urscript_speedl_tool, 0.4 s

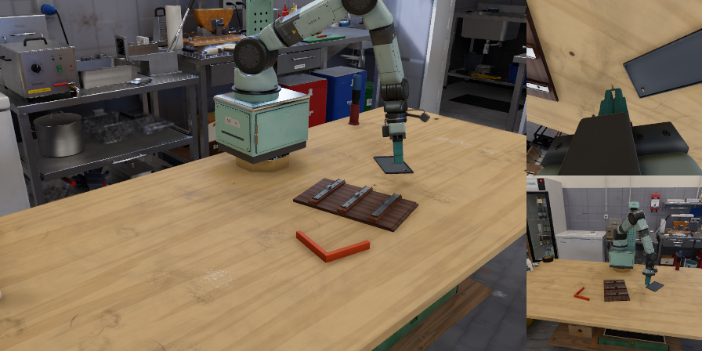R 441 586 1490, 10 97 -22, 24 19 95, 5. Camera 647, 0 40 92, 100 0 0

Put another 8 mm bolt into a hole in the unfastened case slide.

speedl(in_tool([0.001, -0.132, 0.012, 0.59, -0.34, 0.83]), a=5)
rq_move(242)
